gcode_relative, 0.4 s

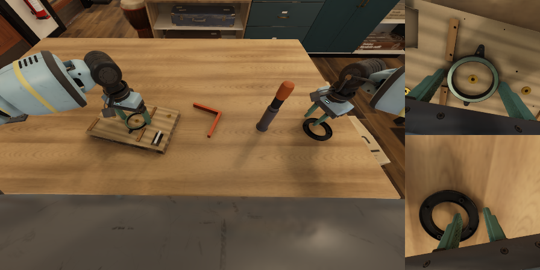R 559 -445 22, 0 -1 -100, 94 35 0, 37. L 531 263 47, -1 -1 -100, 22 98 -1, 96. Base. Camera 198 1 487, 51 1 -86, 1 -100 0

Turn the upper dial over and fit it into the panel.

T1 G91 G1 X1.2 Y0.6 Z-7.5
